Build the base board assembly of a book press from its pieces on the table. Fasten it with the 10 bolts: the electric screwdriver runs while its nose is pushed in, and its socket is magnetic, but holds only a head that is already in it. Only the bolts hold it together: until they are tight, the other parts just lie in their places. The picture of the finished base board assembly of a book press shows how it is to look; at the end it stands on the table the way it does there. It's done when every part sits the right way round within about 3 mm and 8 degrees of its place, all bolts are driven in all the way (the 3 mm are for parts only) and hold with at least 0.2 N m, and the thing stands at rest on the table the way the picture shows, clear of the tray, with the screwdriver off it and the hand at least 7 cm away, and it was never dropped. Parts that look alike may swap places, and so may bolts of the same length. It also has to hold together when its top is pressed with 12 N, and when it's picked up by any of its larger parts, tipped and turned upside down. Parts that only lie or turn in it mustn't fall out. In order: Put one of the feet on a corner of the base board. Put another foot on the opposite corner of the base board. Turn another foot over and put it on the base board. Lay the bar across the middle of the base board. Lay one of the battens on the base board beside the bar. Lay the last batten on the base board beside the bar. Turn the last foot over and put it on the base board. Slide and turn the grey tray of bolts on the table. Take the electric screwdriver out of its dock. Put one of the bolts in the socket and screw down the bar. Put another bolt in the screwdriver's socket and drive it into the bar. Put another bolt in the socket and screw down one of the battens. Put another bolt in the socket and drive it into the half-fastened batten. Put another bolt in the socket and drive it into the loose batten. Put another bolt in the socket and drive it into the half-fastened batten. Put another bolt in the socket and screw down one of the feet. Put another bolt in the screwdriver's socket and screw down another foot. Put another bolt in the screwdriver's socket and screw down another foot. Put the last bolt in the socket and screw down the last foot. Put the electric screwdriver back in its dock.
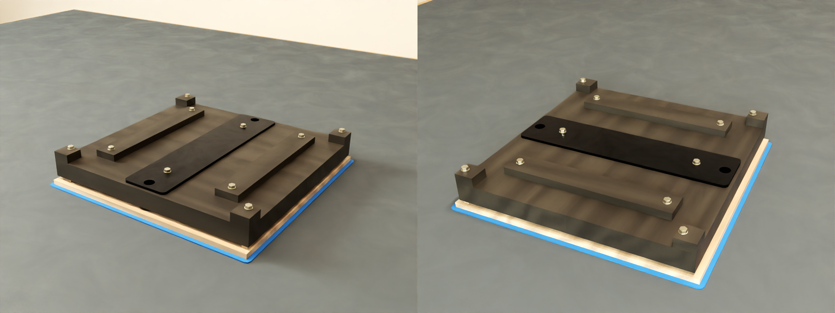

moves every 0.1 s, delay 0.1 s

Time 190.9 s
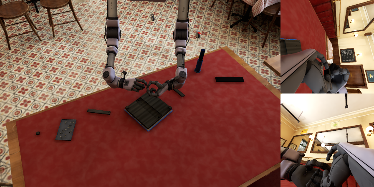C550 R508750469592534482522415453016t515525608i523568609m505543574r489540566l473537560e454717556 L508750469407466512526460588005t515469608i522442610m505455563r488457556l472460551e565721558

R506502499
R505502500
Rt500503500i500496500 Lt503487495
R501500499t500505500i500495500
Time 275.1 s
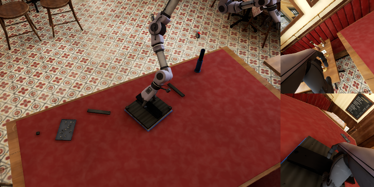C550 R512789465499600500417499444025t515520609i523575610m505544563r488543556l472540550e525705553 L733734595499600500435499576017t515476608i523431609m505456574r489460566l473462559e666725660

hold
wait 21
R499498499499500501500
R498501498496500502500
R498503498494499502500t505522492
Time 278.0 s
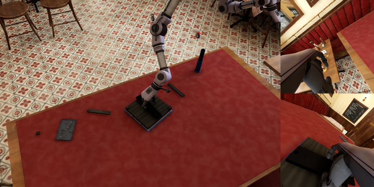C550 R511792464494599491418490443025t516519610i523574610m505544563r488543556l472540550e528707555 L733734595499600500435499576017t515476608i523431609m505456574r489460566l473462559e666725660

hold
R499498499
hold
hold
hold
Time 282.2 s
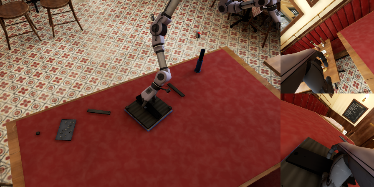C550 R511792464494599491418490443025t515519610i523574610m505544563r488543556l472540550e528708555 L733734595499600500435499576017t515476608i523431609m505456574r489460566l473462559e666725660

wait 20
R499499499500500496500t502523491i498479489
R498500499501499490500
R497500498502498489500
R498500498
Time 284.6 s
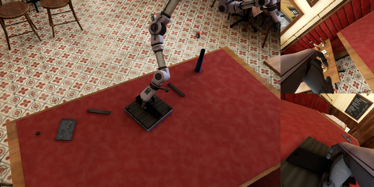C550 R511792464501600492418496443025t514519610i523574610m505544563r488543556l472540550e526706555 L733734595499600500435499576017t515476608i523431609m505456574r489460566l473462559e666725660

R500500499500500498500
R502500500
R502498500
R503498499
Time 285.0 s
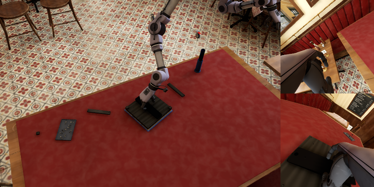C550 R511793464507599492418501442025t514519610i523574610m505544563r488543556l472540550e525705554 L733734595499600500435499576017t515476608i523431609m505456574r489460566l473462559e666725660

R503499499501500499500
R502501499502500498500
R500501498503499497500
R499502498503499495500
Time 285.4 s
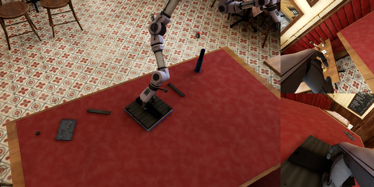C550 R512794464509599495418504443024t514520610i523574610m505544563r488543556l472540550e526706553 L733734595499600500435499576017t515476608i523431609m505456574r489460566l473462559e666725660

R499501499502500496500
R500500499501500498500
R501500500t502512497i499488496
R502499500t501500500i500499500
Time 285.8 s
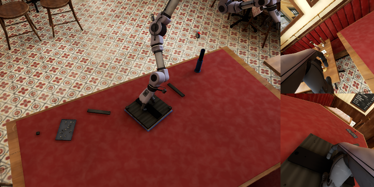C550 R512795464514599497418510443024t514520610i523574610m505544563r488543556l472540550e526705551 L733734595499600500435499576017t515476608i523431609m505456574r489460566l473462559e666725660

R503498501t500499500i500501500
R504498503
R503500504t500498500i500501500
R501501503t500498500
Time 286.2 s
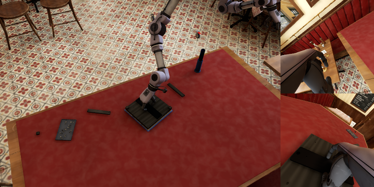C550 R513794464513599497419509443027t514519610i524578611m505544563r488543556l472540550e525705552 L733734594499600500435499576017t515476608i523431609m505456574r489460566l473462559e666725660

R499501501t500495501i500502501
R497501498
R496501497i500502501
R498500498i500500499m500499503r500499503l500499503
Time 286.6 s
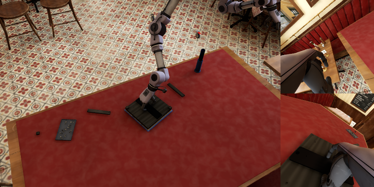C550 R512795464514599497419510443032t514515611i524579612m505544563r488543556l472540550e525705552 L733734595499600500435499576017t515476608i523431609m505456574r489460566l473462559e666725660

Rt501500499i500499499m500500506r500499505l500499504
Rm500500506r500499505l500499504
Rm500500506r500499505l500499505
Rm500499505r500499505l500499504
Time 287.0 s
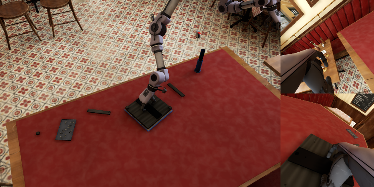C550 R512795464514599497419510443032t515514610i524579611m505544569r488541561l473539555e526705552 L733734595499600500435499576017t515476608i523431609m505456574r489460566l473462559e666725660

Rm500500504r500499504l500499504
Rm500500502
hold
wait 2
R500500500500500499500
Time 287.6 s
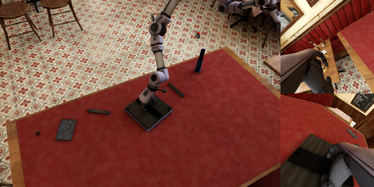C550 R512795464514599497419510443032t515514610i524579611m505543574r489540566l473538560e526705552 L733734594499600500435499576017t515476608i523431609m505456574r489460566l473462559e666725660

hold
hold
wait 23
Rt501504498i500496498
Rt501505498i500495498
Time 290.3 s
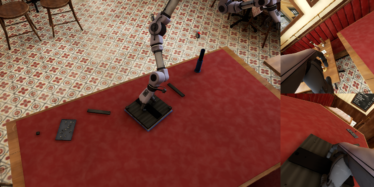C550 R512795464514599497419510443031t515514610i524579611m505543574r489540566l473538560e526705552 L733734594499600500435499576017t515476608i523431609m505456574r489460566l473462559e666725660

Rt500504499i499495499
Rt500504500i500495500
Rt500505500i500498500
Ri500501500
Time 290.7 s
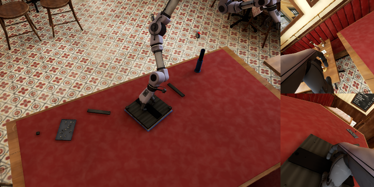C550 R512794463514599497419510443023t515520608i523573610m505543574r489540566l473538560e526705552 L733734594499600500435499576017t515476608i523431609m505456574r489460566l473462559e666725660

Rt500503500i500501500
Rt500502500
hold
Rt500501500
Rt500501500
Rt500501500
Rt500501500
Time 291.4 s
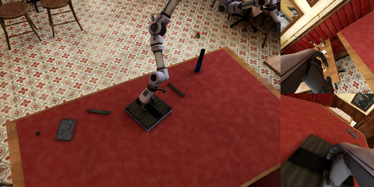C550 R512795464514599497419510443018t516526608i523574610m505543574r489540566l473538560e526705552 L733734594499600500435499576017t515476608i523431609m505456574r489460566l473462559e666725660

Rt500501500
hold
Rt500501500
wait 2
Rt500498499i500497499
Rt500505498i499490497m500500498r500500498l500500498
Rt501513495i499483493m500500497r500500497
Rt502518493i499480490m500500497r500500497l500500497
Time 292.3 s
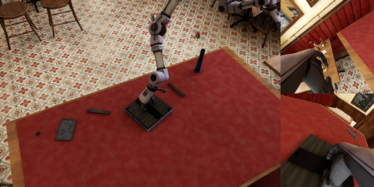C550 R512794463514599497419510443012t516529607i523569609m505544573r489540564l473538559e526705552 L733734594499600500435499576017t515476608i523431609m505456574r489460566l473462559e666725660

Rt502516494i499486494m500500497r500500497
Rt501510497i499493499m500500497r500500497l500500498
Rt500507499i499494501m500500497r500500497l500500498
Rt501509497i499491498m500500497r500501497l500500498
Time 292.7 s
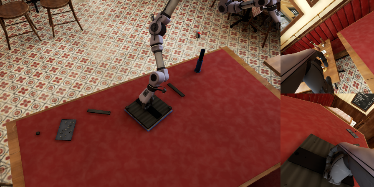C550 R512795464514599497419510443000t517544603i522555604m505544569r489540560l473538556e526705552 L733734594499600500435499576017t515476608i523431609m505456574r489460566l473462559e666725660

Rt501511494i499489495m500500497r500501497l500500498
Rt502514493i499487493m500500497l500501498
Rt502514492i499486492m500500497r500501498l500501498
Rt503515492i499486492m500501498l500501498
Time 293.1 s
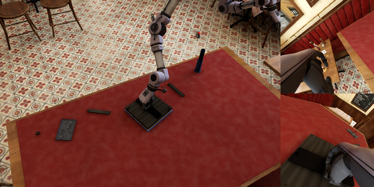C550 R512795464514599497419510443000t516545605i522553606m505544565r488541557l473538553e526705552 L733734594499600500435499576017t515476608i523431609m505456574r489460566l473462559e666725660

Rt503515491i499485491r500501499
Rt503516490i499485490m500501499l500501499
Ri499484489r500501500l500501499
Rt503517489l500501499
hold
Ri499484489
hold
Rt504517489
R501500499i499484489
R502500497t505517489
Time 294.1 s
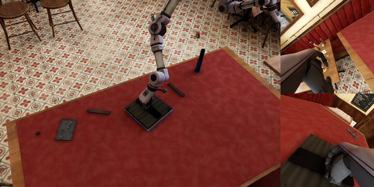C550 R512795464514599497419510443000t514546606i521552608m505545563r488543556l472540550e526705552 L733734594499600500435499576017t515476608i523431609m505456574r489460566l473462559e666725660

R503500497t505517489i499484488
Ri499484488
Rt505514491i499487490m500500501l500500501
R501500501t503500500i500500498m500499504r500498504l500499504
